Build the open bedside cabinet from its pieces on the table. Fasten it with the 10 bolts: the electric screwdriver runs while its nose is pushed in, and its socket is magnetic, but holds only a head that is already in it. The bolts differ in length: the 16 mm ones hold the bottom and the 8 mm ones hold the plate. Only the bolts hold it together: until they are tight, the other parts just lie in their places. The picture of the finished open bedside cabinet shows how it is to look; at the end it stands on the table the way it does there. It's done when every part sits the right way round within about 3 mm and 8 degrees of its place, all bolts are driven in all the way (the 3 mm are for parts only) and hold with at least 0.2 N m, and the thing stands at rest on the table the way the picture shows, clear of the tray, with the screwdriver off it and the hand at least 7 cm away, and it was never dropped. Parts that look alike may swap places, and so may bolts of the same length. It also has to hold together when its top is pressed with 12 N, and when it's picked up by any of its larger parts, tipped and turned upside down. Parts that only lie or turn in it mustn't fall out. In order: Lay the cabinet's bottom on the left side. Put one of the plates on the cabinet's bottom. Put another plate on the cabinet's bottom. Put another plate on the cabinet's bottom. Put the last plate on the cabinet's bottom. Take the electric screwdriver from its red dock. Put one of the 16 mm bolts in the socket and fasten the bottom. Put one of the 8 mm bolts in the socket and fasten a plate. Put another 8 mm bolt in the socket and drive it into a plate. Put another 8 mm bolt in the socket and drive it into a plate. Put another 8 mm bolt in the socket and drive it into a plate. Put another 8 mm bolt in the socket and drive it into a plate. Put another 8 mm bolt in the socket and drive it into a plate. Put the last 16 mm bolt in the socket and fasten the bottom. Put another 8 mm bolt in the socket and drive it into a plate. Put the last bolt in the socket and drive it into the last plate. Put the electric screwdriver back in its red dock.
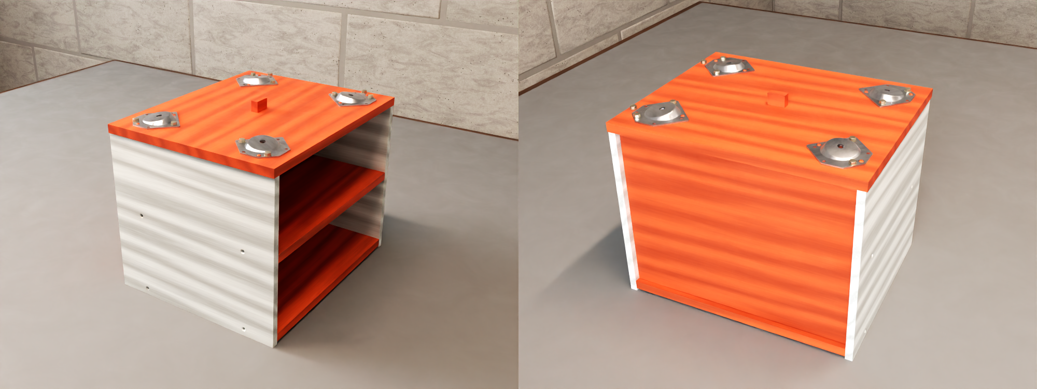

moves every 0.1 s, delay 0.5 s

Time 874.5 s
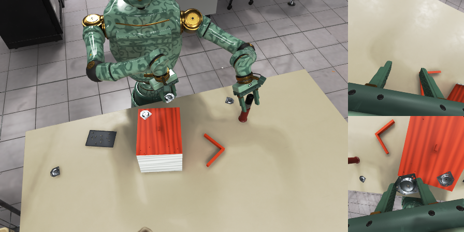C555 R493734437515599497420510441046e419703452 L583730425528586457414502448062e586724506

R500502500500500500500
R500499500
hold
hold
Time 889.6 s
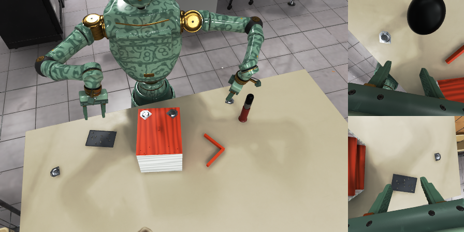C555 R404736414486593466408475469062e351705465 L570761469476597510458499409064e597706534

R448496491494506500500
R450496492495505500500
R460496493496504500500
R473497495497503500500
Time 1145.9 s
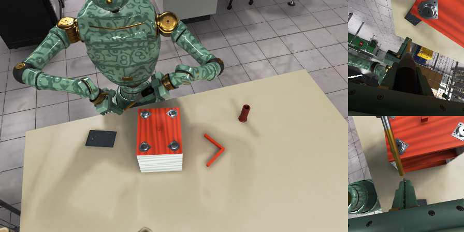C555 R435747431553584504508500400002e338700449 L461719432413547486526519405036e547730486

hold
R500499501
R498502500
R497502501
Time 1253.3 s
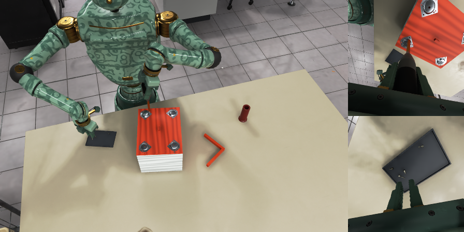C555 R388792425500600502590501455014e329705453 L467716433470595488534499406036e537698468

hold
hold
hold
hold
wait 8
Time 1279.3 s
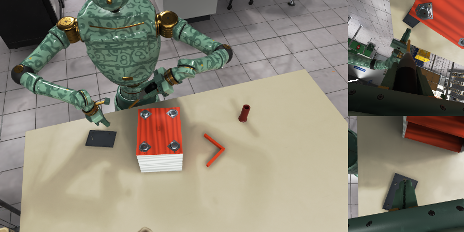C555 R417767429539592504538488408002e330708453 L465715432414548484527518405036e555714489

R513485500
R507491500
hold
hold
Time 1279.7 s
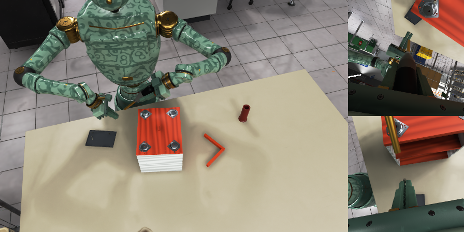C555 R430754430553585504510499400002e334709451 L461718432413546485527519405036e554716488

hold
hold
hold
hold
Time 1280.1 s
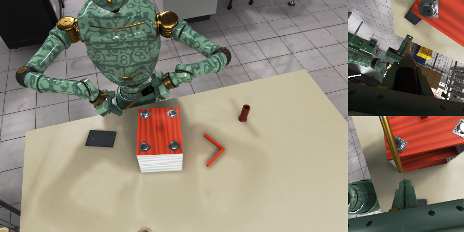C555 R434750430554584504508500400002e336707450 L461718432413547485527519406036e554716488

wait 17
R500498501
R502494501
R505490502
R506490502
R506490502
R508488501
R508489501
R506492501
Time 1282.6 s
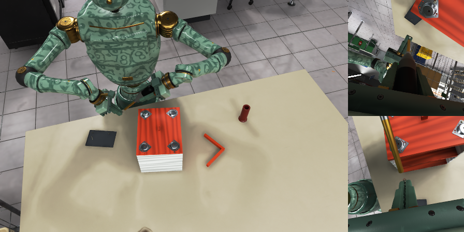C555 R434748430554584504508500400002e337706449 L461718432413547485527519406036e554716488

hold
hold
R501497501
R499500501
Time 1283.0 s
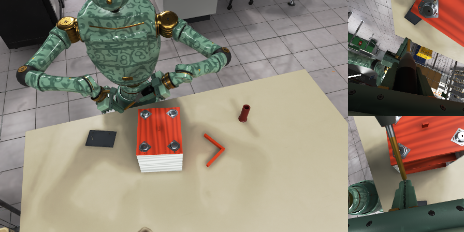C555 R437744431553584504508500400002e340704448 L462718432413547485527519406036e554716488

R496502501
R497501502 L498501501
R498500503
hold
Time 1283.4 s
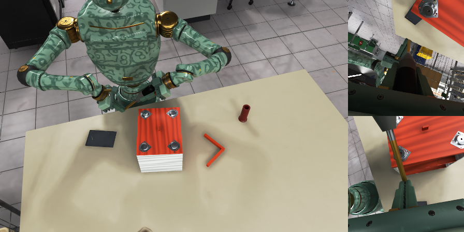C555 R438743431553585504508500400002e340703448 L462717432413546485527519406036e554716489

hold
hold
hold
hold
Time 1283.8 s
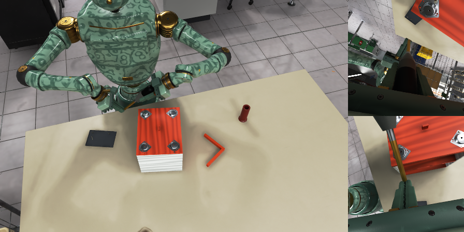C555 R437744431554584504508500400002e339704448 L461718432413546485526519405036e553716488

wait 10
R500499500
R500500499500499500512
R500500498
R499500499
hold
hold
hold
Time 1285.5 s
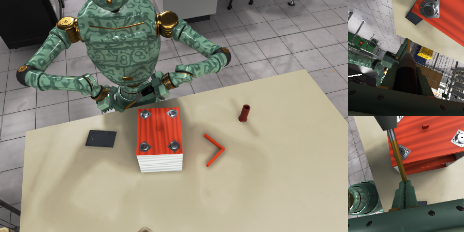C555 R437744431554584504508500400004e339704448 L461718432413546485526519405036e554716488

hold
hold
hold
hold
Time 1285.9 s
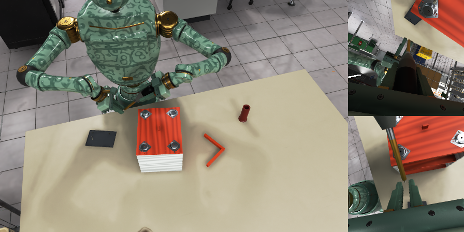C555 R437744430554584505509500400014e339704448 L462718432413547485527519406036e554716488

hold
hold
hold
hold
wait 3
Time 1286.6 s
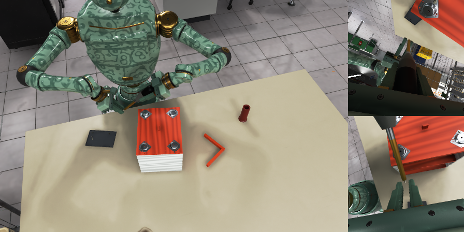C555 R437744430554584505509500400014e339704448 L462718432413547485527519406036e554716488

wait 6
R497498500
R489495500
R479497499497496501504 L501496501
R468511498490485505500 L504489502500500499500
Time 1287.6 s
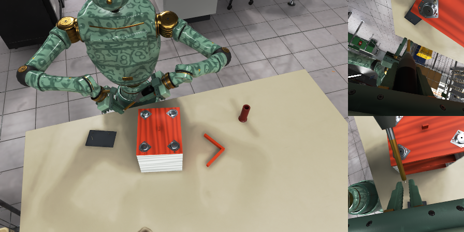C555 R437744430554584505509500400014e339704448 L462718432413547485527519406036e554716488

R464524497485474508500 L506484504500500496500
R466530497484468510497 L503486505500500487500
R470530498484466511500 L498492505501500478500
R471529498485465511500 L494496505501500474500
R471528498486465511500 L492498505501500473500
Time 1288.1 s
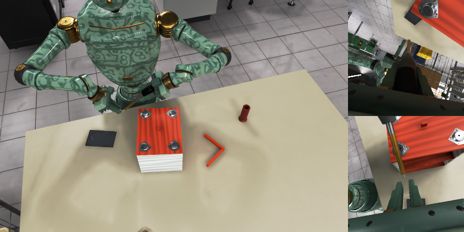C555 R430744430552585504514496401018e333703451 L462717432413547485527519406036e554715488

R472527498487464511500 L493499505501500473500
R472527498489463511500 L494500505501500474500
R472526497491463511500 L493502505501500475500
R471527498493462512500 L493505505501500479500
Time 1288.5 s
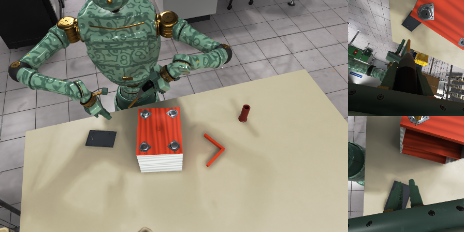C555 R416757428538592504559479422015e329702453 L463712434426566485531513406036e550703481

R470529500494462512500 L494510503501500488500
R470530500495465511500 L497511502
R473531501497471509500 L499506501
R479531501499479507500 L500501501
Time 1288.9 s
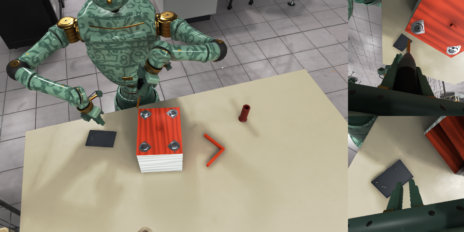C555 R404769426521598503593481468015e328700454 L459712435457590487534503406036e539687471

R487526501500489504500
R495517500
R499509501
hold
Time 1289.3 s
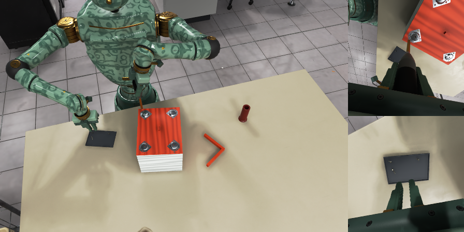C555 R391782425504600501598496522015e328701454 L457716436472595488534499406036e535685468

hold
hold
hold
hold
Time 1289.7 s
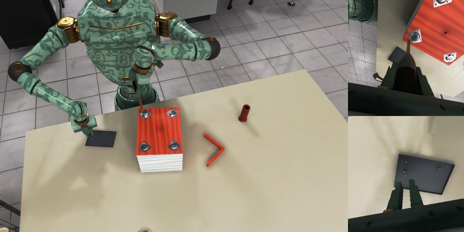C555 R387792425499600502593500535015e329704453 L457717436471595488534499406036e535685468

hold
hold
hold
hold
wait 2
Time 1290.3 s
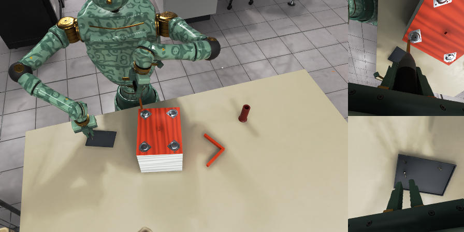C555 R387792425499600502594500535015e329704453 L457717436471595488534499406036e535685468

hold
hold
hold
hold
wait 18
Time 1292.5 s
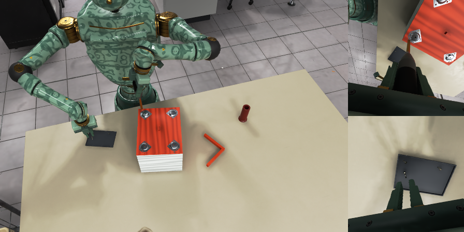C555 R387792425499600502594500535015e329704453 L457717436471595488534499406036e535685468

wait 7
R500500500500500500495
R500507501 L499503501
R499516502500499499500 L499509501
R498520501 L500509501
R499518499 L500503501
R500513500
R500509501
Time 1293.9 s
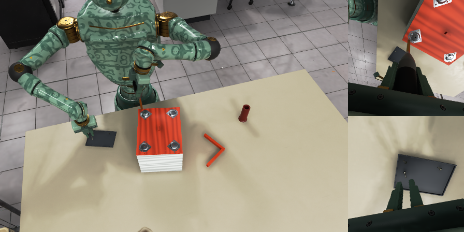C555 R387792425499600502594500535010e329705453 L457717436471595488534499406036e535686468

R500504501
hold
hold
hold
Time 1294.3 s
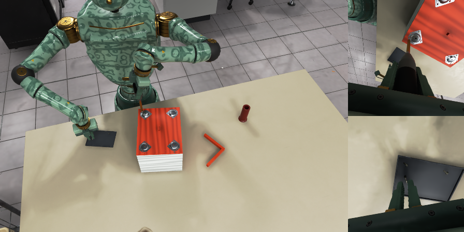C555 R386800425500600502593500536010e330710453 L457720436471595488534499406036e535687468

R500500500
hold
hold
hold
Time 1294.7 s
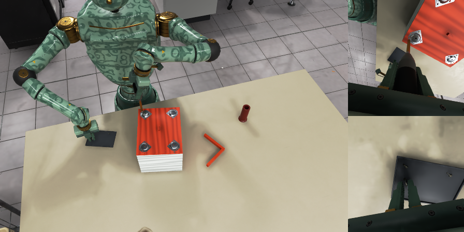C555 R386802425500600502593500536010e331710453 L457720436471595488534499406036e535687468

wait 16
L500499500
L500500500
L501500500
hold
L501500500
L500500500
L499500500
hold
L499499501
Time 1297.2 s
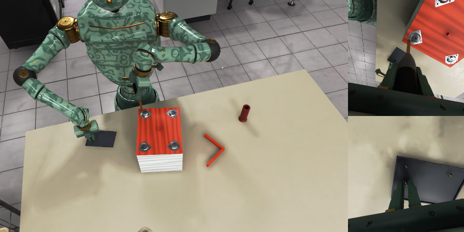C555 R387802425500600502593500536010e331710453 L457720436471595488534499406036e535688468

L499500502
hold
L500500502
L501500502
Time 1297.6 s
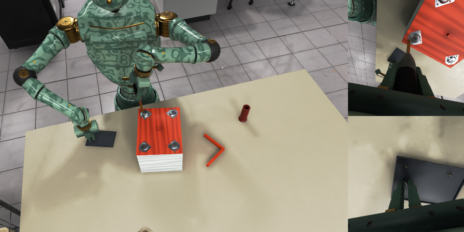C555 R387802425500600502593500536010e331710453 L457721436472595489534499406036e535688467

L502500501
L502500499
L501500498
L499500499
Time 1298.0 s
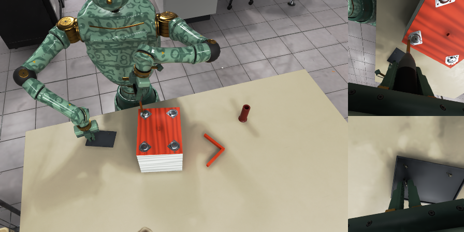C555 R387802425500600502593500536010e331710453 L457721436472595488534499406036e535688467

L498500499
L498500500
L500499501
hold
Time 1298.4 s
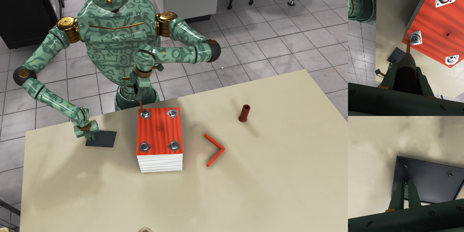C555 R386802425500600502593500536010e331710453 L457721436471595489534499406036e536688468

L500499501
hold
hold
Le502487504
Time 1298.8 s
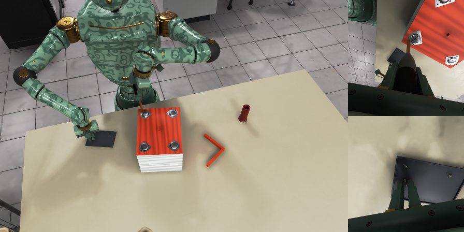C555 R387802425500600502593500536010e331710453 L457721436472595489534499406036e535688467

hold
hold
L500500501
L500502500
L500503500
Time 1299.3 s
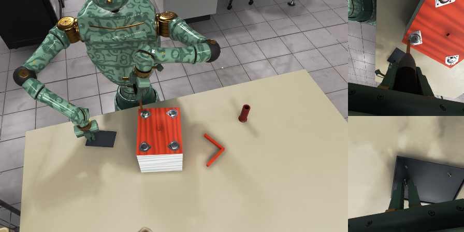C555 R387802425500600502593500536010e331710453 L457721436472595489534499406036e535686468

L500503500
L500503501
L500504501
hold
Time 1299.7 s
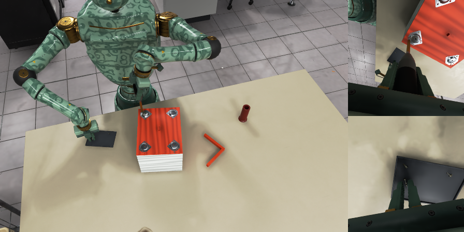C555 R386802425500600502593500536010e331710453 L457721436472595488534499406036e536685468

hold
hold
hold
hold
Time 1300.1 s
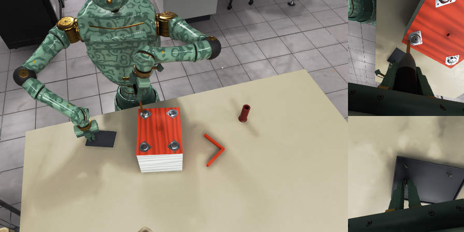C555 R386802425500600502593500536010e331710453 L457722436471595488534499406036e536685469

L500503500
L500504500
hold
hold
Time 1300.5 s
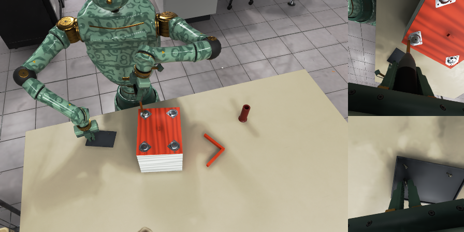C555 R386802425500600502593500536010e331710453 L457722436472595488534499406036e536685469

L499504500
hold
hold
R500501500 L500504500
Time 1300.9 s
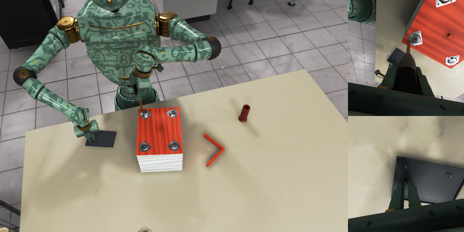C555 R387802425500600502593500536010e331710453 L457722436471595488534499406036e536686469

hold
R500500500
hold
hold
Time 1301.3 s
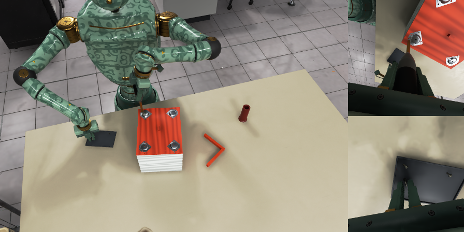C555 R387802425500600502593500536010e331710453 L457722436472595488534498406036e536686468

hold
hold
hold
hold
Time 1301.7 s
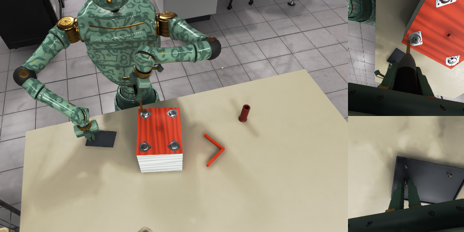C555 R387802425500600502593500536010e331710453 L457723436471595488534498406036e536686468

L500504500
L500504500
hold
hold
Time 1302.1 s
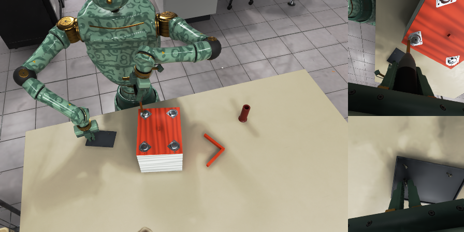C555 R387802425500600502593500536010e331710453 L457723436471595488534499406036e536686468

L500504500
hold
R500500500500500500497
hold
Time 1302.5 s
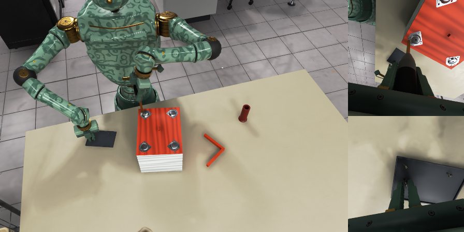C555 R386802425500600502593500536010e331710453 L457723436471595488534499406036e536686468

R500500500500500500497 L500505500
hold
hold
L500504500
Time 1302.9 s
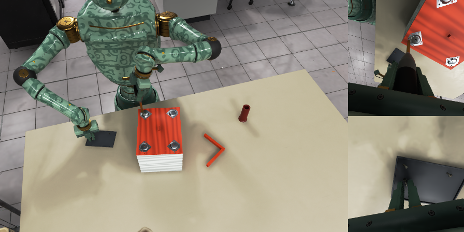C555 R386802425500600502593500536009e331710453 L457723436471595488535499406036e536686469

hold
R500500500500500500505
hold
hold
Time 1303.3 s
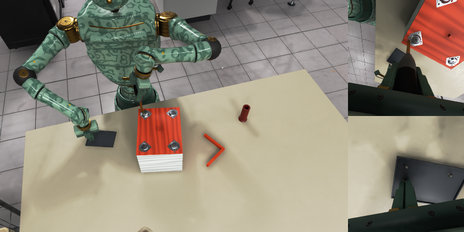C555 R386802425500600501593500536002e331710453 L457723436471595488534498406036e536686469

hold
hold
hold
hold
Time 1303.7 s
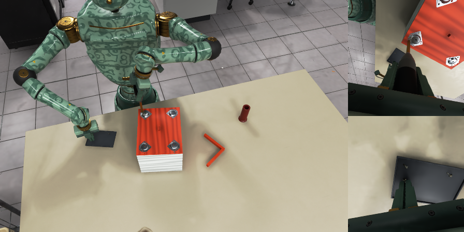C555 R386802425500600502593500536002e331710453 L457723436471595488534499406036e536686469

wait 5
R500500500500500500490
R501493500 L500499500
R501483501 L501491500
R507474501500507498500 L502483499500500503500
R515468502501517494500 L503476499499500509500
R522466503503525491500 L504478499498500516500
R526469502504531489500 L507483499498500523500
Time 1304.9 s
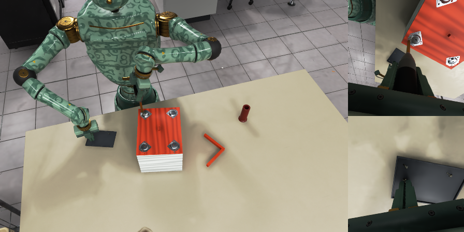C555 R386802425500600502593500536002e330710453 L457723436471595488534499406036e536686469

R527474501506534488500 L510489497498500527500
R526476502508535487500 L511492496498500528500
R525477504509534487500 L511495496499501528500
R524478504510533487500 L511497496499501527500
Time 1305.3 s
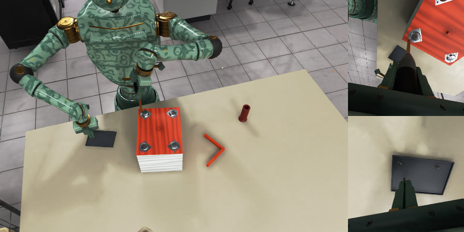C555 R391790425506600502598494520002e328705454 L458716436463592488534501406036e541687472

R525478503512533487500 L508502495499500522500
R525477502514532488500 L501509496499499515500
R525475501516532488500 L494513497500500508500
R526475501517531487500 L490512499500500503500
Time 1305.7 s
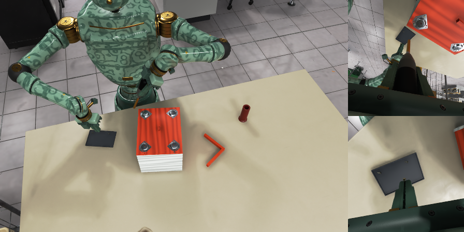C555 R402779426524597504592478469002e325707456 L462712434430570485531511406036e552702483

R528474502518530488500 L491508500
R530471503519528488500
R529471503517523490500
R526473503512516493500
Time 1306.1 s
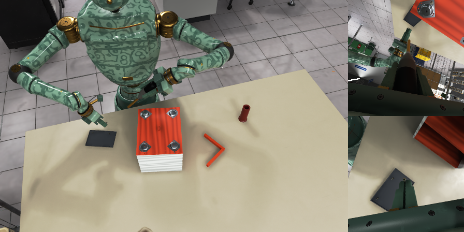C555 R413769428543590505561475425002e325711457 L464715432413547484527518405036e555712490

R520478503506508496500
R515483502502503498500
R509490501
hold
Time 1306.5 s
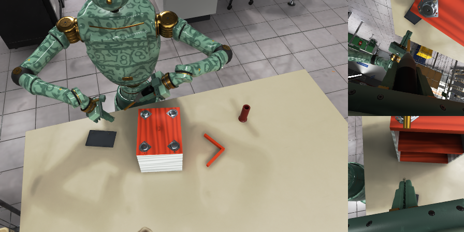C555 R425758429560580506520492402002e328714456 L461718432413546484527518405036e555713489

hold
hold
hold
hold
